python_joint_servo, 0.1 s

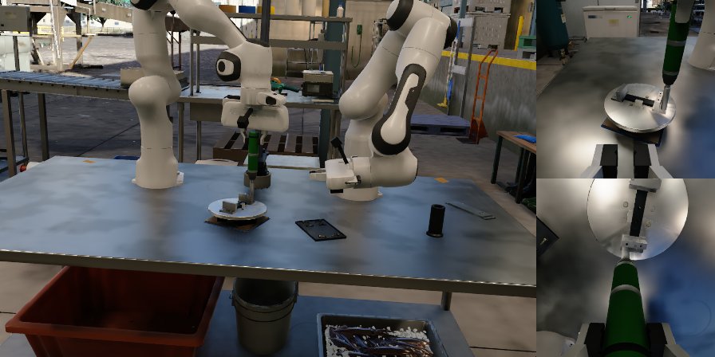R joints 78 -6 -26 140 -4 46 70, 347 13 1000, -1 -1 -100, -26 -96 1, 30. L joints -63 27 56 150 72 66 19, 429 194 925, 0 -99 -10, -100 0 0, 11. Camera 1883 149 1309, -96 -6 -27, -7 100 4
right.servo_j([1.367, -0.110, -0.450, 2.441, -0.069, 0.808, 1.228])
right.gripper.move(0.030)
left.servo_j([-1.093, 0.473, 0.977, 2.614, 1.259, 1.151, 0.339])
left.gripper.move(0.011)

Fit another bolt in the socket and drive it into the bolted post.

right.servo_j([1.364, -0.118, -0.448, 2.444, -0.074, 0.810, 1.231])
right.gripper.move(0.000)
left.servo_j([-1.093, 0.464, 0.984, 2.617, 1.263, 1.138, 0.289])
